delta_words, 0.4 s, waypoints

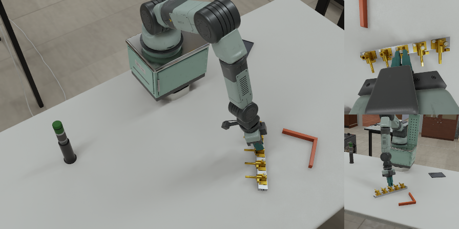R 313 1211 800, 39 92 -3, -7 0 -100, 8. Camera 1276, 0 79 61, 100 0 0

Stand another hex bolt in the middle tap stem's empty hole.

R down 2 tipaway 0 close 8
